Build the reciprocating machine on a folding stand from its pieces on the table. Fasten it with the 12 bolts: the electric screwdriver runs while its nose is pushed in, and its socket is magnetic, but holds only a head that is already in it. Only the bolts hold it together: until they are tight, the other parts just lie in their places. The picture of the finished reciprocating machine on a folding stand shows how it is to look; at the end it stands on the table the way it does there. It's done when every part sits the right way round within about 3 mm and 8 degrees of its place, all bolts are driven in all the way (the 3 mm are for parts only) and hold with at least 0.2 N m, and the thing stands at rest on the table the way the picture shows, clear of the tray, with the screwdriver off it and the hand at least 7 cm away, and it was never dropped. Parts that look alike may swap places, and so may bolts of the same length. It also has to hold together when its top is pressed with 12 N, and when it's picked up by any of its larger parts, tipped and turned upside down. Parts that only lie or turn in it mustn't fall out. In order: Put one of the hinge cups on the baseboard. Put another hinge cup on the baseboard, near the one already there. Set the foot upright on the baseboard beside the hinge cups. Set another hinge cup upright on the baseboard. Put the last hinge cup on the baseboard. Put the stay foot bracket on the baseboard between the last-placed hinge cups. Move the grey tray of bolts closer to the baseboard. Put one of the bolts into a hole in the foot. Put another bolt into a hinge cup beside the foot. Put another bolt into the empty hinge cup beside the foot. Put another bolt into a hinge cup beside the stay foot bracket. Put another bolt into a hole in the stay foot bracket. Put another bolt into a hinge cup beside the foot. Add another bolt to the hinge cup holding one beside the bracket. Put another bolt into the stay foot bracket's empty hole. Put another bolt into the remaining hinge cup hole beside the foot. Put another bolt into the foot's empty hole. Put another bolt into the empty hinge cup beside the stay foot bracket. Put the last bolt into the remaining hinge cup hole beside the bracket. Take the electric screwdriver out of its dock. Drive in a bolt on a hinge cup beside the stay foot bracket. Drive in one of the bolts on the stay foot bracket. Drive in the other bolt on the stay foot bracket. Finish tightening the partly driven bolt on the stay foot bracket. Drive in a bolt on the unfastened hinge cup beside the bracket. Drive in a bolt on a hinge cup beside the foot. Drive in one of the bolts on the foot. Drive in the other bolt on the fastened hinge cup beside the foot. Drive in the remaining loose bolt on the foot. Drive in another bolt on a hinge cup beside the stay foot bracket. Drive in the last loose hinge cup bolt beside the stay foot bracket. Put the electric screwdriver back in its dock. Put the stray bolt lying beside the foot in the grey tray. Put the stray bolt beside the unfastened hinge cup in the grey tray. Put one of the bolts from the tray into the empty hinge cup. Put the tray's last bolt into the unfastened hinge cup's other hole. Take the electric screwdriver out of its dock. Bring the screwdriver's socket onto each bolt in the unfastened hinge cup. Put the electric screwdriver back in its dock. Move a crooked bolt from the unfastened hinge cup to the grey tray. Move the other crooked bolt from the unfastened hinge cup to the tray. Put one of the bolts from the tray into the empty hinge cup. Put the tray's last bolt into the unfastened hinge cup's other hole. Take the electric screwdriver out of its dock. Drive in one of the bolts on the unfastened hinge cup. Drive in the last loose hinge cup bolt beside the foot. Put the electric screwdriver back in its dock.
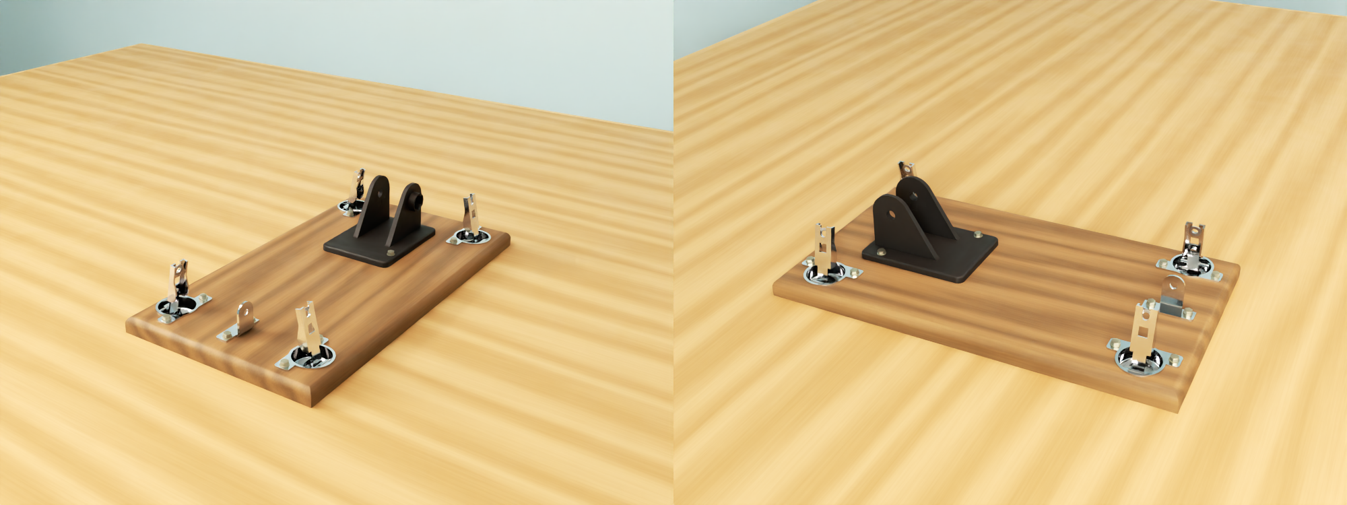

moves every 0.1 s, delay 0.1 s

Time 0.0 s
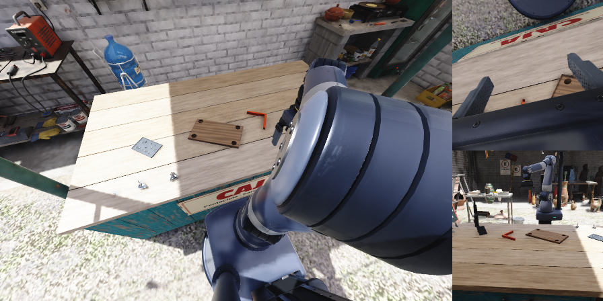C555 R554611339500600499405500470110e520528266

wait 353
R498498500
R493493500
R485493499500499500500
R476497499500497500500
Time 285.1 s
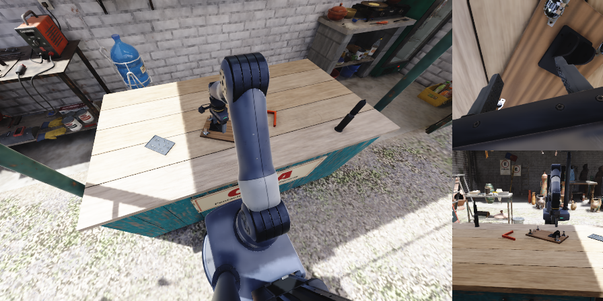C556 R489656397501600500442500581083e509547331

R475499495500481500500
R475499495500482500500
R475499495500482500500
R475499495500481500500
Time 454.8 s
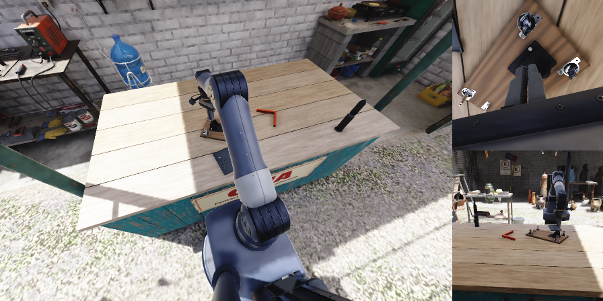C556 R478654412509599492429512569006e501563342

R485509528514506493500
R485512528514506494500
R488514525512505496500
R491517520508503497500
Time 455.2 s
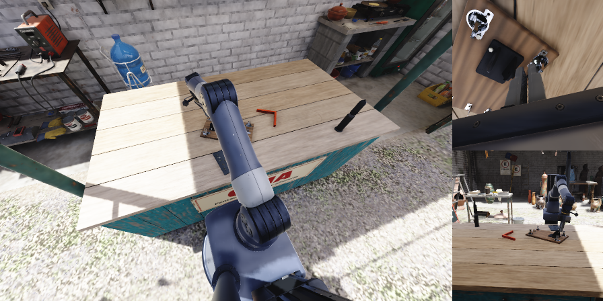C555 R473658422519598511436503577006e496569342

R494517513505501498500
R497515506
R499509502
R501504500
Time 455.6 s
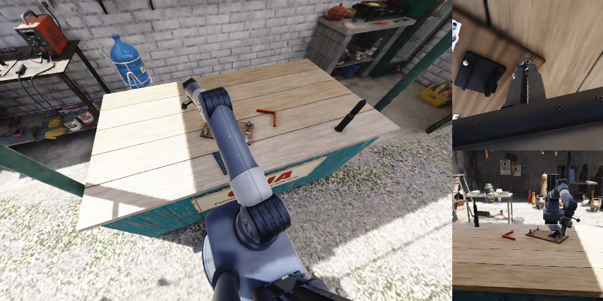C555 R471665427521596517438500578006e492578345

hold
hold
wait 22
R501501499
R501503499
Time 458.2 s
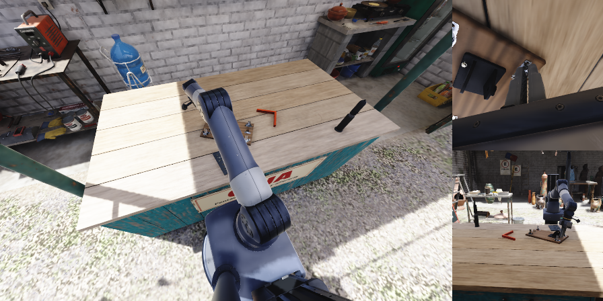C555 R471665427521596517438500578006e492578345

R501505499
R501505499
R501504499
R501504499
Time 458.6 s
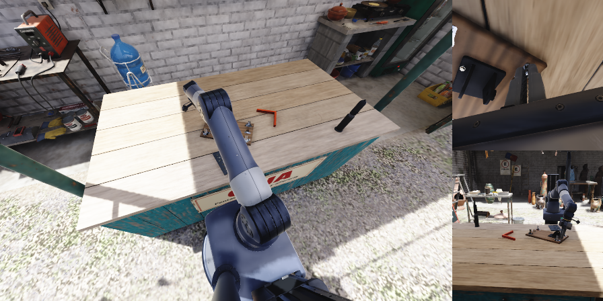C555 R471668427521596517438500578006e492579346

R501504499
R500503500
R500502500
R501501499
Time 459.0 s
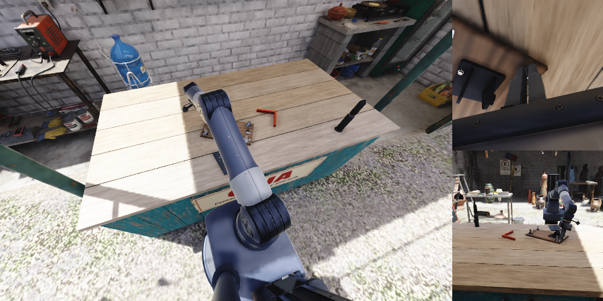C555 R471670427521596517438500578006e492580346

R501501499
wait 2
R501501499
hold
R501502500
R501503500
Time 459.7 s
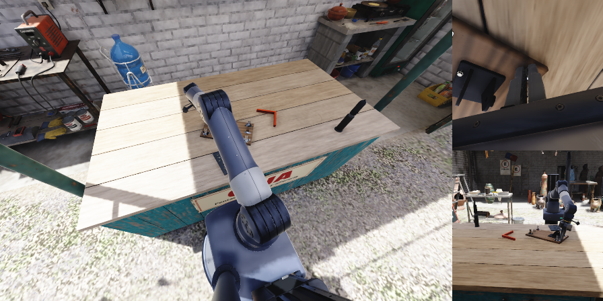C556 R469671430521596517438500578006e490581349

R501499500
hold
hold
R501499499
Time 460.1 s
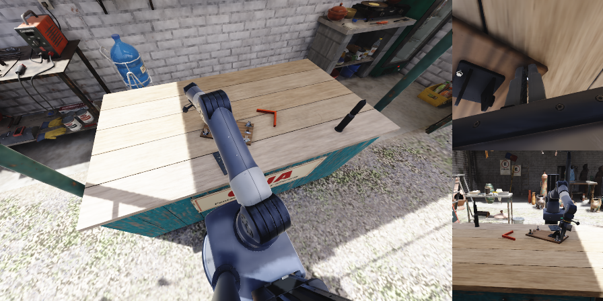C555 R471670428521596517438500578006e492581346

hold
hold
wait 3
R500497499
hold
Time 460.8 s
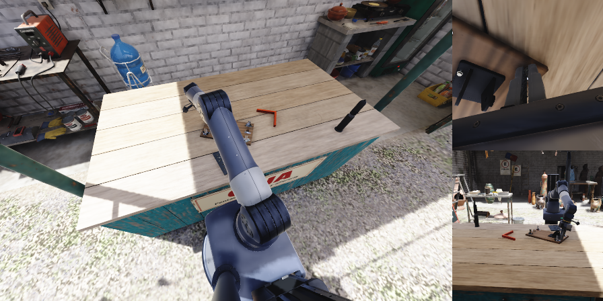C555 R471670427521596517438500578006e492581346

hold
R501500500
R501501500
R501501499
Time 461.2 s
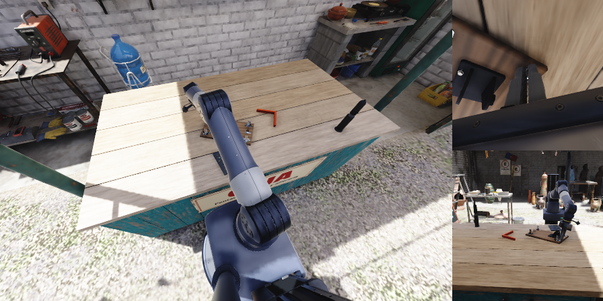C555 R471670427521596517438500578006e492581346

R501501499
hold
hold
R501500499
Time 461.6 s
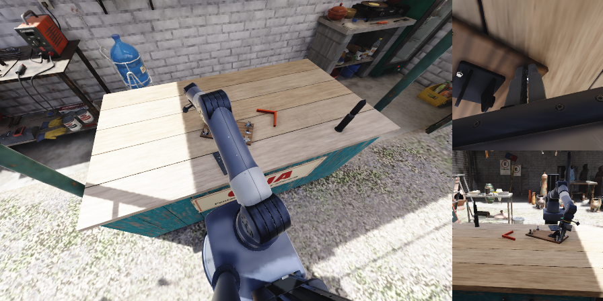C555 R471670427521596517438500578006e492581346

R501501500
R501501500
R501501500
R500501499
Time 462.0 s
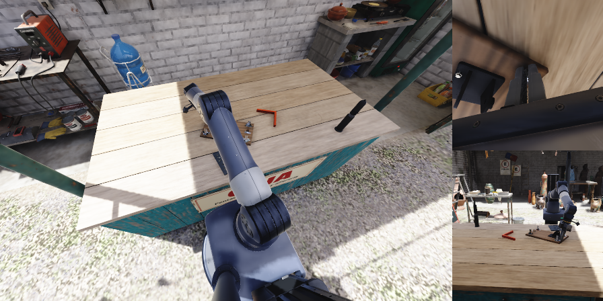C555 R471671428521596517438500578006e492581346

R500501499
R501501499
R501501499
R501502499
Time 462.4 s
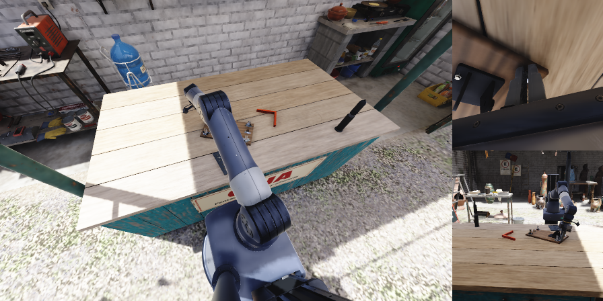C555 R471672428521596517438500578006e492582346

hold
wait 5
R501502500
hold
hold
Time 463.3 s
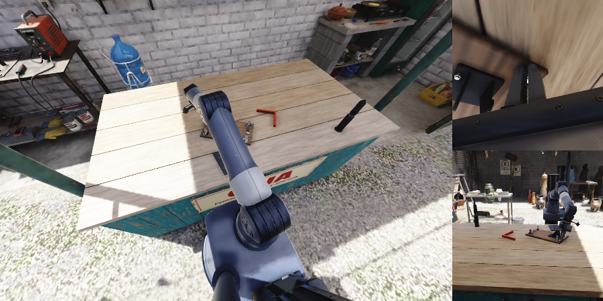C556 R469672430522596517438500578006e490583349

R501502499
R500502498
R501502497
hold
